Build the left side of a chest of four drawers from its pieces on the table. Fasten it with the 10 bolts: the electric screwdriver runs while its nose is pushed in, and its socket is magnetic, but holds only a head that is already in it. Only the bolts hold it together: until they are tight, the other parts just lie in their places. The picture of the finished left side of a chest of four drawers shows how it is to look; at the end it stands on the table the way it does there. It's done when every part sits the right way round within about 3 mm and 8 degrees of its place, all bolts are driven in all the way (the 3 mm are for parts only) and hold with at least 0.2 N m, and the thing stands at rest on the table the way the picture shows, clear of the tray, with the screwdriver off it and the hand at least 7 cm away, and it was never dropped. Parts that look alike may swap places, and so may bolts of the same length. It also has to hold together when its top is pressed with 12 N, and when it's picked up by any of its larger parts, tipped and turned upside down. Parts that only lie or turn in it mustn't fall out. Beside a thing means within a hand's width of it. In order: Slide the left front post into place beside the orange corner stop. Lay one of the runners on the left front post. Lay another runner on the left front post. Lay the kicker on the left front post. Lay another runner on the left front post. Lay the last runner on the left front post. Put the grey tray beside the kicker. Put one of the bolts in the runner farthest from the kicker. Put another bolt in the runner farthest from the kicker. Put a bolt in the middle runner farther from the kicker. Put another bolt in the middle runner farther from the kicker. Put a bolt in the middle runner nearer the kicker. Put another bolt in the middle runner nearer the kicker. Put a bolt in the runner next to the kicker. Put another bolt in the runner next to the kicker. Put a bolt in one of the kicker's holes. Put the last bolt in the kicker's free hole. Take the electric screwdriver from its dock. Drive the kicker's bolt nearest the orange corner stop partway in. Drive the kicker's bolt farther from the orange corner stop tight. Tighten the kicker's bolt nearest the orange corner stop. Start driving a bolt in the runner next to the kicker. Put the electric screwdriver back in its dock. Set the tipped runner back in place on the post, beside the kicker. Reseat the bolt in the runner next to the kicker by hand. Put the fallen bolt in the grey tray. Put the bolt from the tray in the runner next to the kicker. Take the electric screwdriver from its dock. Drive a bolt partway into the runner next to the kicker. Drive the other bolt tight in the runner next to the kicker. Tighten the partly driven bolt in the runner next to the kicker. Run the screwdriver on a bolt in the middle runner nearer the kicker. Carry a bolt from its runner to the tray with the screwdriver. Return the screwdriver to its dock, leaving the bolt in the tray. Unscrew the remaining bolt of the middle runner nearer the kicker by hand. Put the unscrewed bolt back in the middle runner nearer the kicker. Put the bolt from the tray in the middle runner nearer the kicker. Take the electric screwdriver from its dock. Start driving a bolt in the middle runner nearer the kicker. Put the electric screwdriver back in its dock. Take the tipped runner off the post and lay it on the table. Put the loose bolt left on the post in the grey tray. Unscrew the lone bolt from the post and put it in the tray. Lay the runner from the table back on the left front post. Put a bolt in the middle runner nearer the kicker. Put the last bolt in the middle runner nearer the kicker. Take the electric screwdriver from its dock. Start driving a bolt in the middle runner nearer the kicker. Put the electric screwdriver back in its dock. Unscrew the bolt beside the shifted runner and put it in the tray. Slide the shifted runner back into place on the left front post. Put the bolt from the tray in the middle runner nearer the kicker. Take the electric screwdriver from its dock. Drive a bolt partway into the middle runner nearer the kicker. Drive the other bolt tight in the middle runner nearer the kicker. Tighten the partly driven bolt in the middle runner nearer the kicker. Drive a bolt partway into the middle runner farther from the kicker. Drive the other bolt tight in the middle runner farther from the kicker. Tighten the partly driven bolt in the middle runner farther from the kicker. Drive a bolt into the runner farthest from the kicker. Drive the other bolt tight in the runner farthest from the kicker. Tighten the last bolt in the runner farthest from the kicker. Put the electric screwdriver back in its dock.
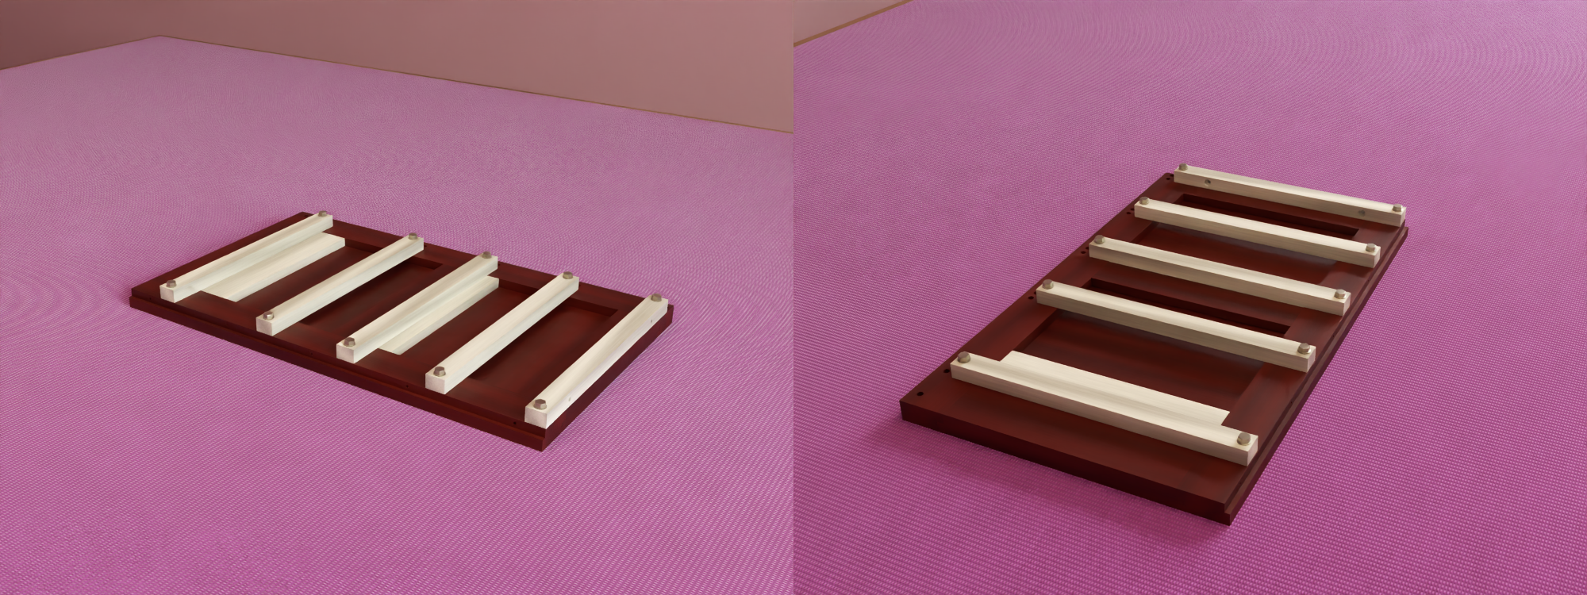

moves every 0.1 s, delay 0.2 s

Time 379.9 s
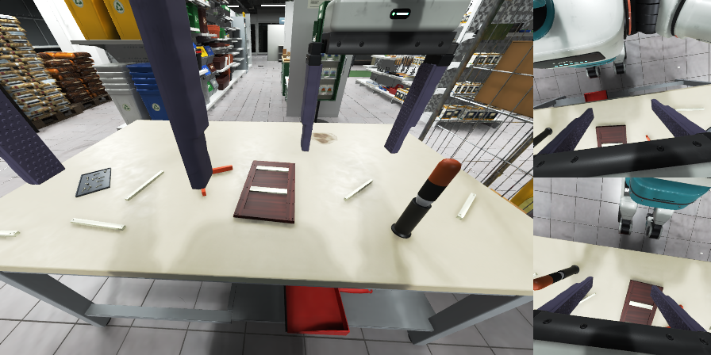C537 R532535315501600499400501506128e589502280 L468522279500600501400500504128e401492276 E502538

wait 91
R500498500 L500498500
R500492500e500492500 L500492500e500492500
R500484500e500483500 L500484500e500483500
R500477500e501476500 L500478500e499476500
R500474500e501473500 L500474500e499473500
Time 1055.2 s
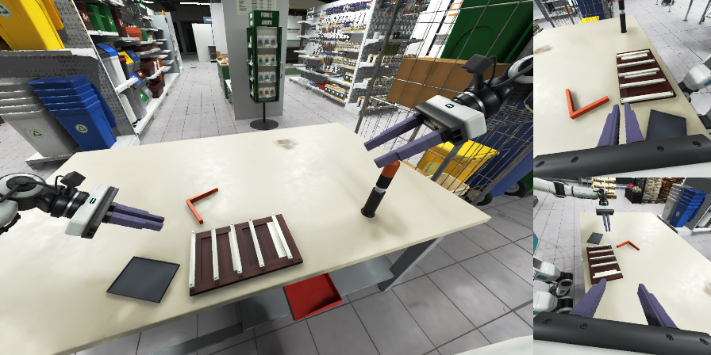C538 R571558346424564511514500599070e633541269 L427604331571567520529499404011e380563241 E484538

R551501515500506499500
R551501515500506499500
R551502515500505500500
R540512512500504500500
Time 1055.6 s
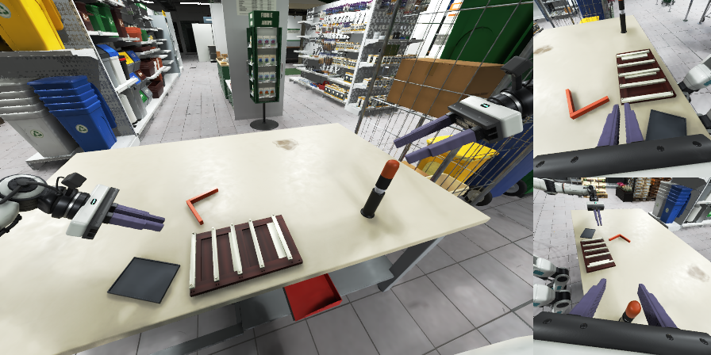C538 R593559352424563516522501598070e632542271 L427605331571567521529499404011e380563241 E484538

R523528507
R507536504
R493535505500501499500
R486527505
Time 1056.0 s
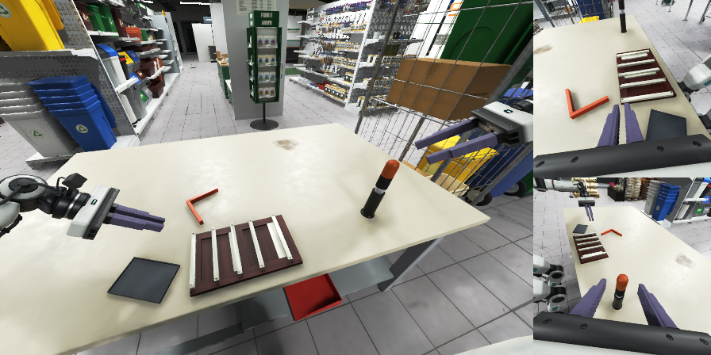C538 R610565356425563520527501596070e628543278 L427605331571567520529499404011e380563241 E484538

R486517504
R490509502
R496504501
hold
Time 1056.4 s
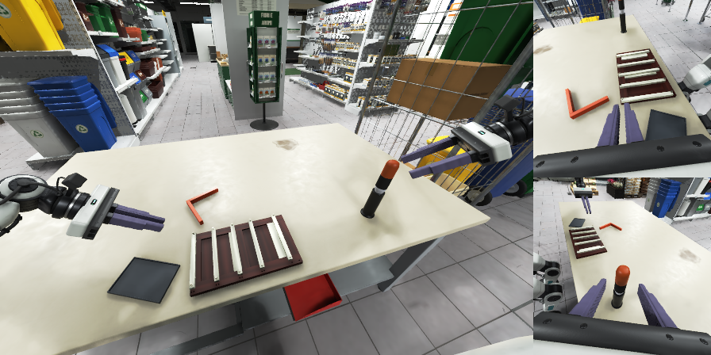C538 R606577358425563521528501596070e630546275 L427605331571567520529499404011e380563241 E484538

hold
hold
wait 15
R496504501
R489510502
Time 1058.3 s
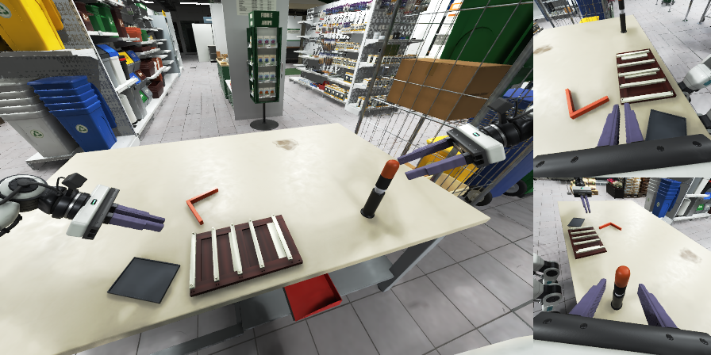C538 R605578358426563521528501596070e630546274 L427605331571567520529499404011e380563241 E484538

R483515504
R480518505
R480517505
R483515505
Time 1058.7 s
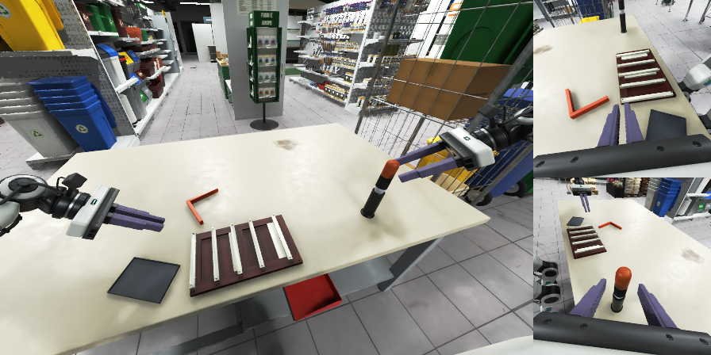C538 R601582359426564521528501596070e630546273 L427605331571567520529499404011e380563241 E484538

R486512504
R489509503
R493506501
hold
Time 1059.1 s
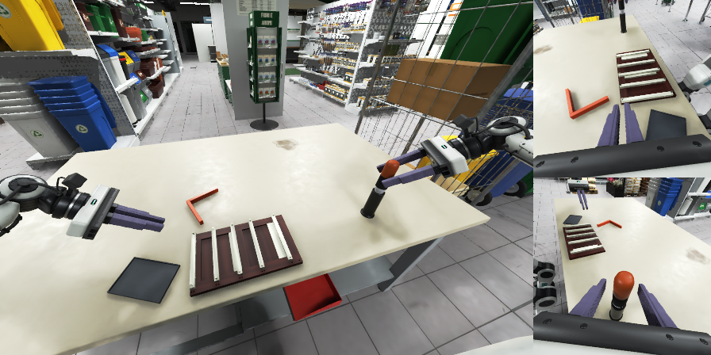C538 R593589361426564521528501596070e630548273 L427605331571567520529499404011e380563241 E484538

hold
R501500500500500500460
R500500500500500500460
R500500500500500500460
hold
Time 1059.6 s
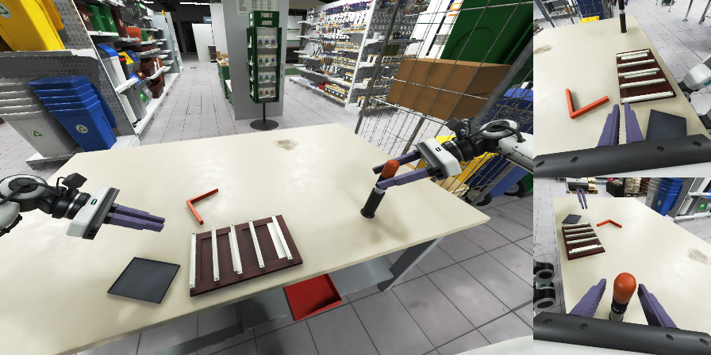C538 R591590362426563521528501596070e630549273 L427605331571567520529499404011e380563241 E484538

R500500500500500500460
R500500500500500500464
hold
hold
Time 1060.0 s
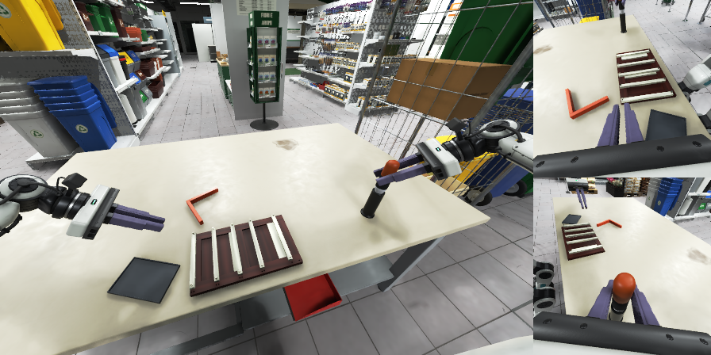C538 R591590362426563521528501596036e630549273 L427605331571567520529499404011e380563241 E484538

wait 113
R500498500
R500494500
R500486500
R500477500
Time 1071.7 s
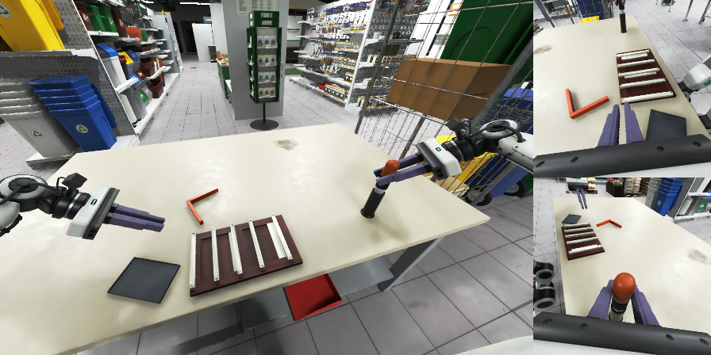C538 R591590362426563521528501596036e630549273 L427605331571567520529499404011e380563241 E484538

R500470500 L500500500
R500464499500500500500
R499461499
R499462499
